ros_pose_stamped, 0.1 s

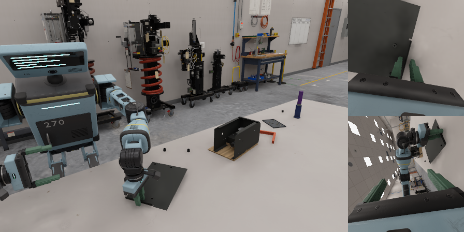R 574 -56 228, 1 100 0, -1 0 -100, 110. L 665 213 17, -7 8 -99, 64 -76 -10, 20. Base. Camera 1345 35 624, -84 42 -35, 46 88 -4
right_pose: {position: {x: 0.5742, y: -0.0557, z: 0.2280}, orientation: {x: -0.707, y: 0.005, z: -0.001, w: 0.707}}
right_gripper: {position: 0.1100}
left_pose: {position: {x: 0.6647, y: 0.2134, z: 0.0171}, orientation: {x: -0.939, y: -0.341, z: 0.020, w: 0.047}}
left_gripper: {position: 0.0203}
base: {forward: 0.0000, left: 0.0000, turn_left: 0.000}

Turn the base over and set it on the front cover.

left_pose: {position: {x: 0.6641, y: 0.2135, z: 0.0150}, orientation: {x: -0.939, y: -0.341, z: 0.019, w: 0.047}}
base: {forward: 0.0000, left: 0.0002, turn_left: 0.000}
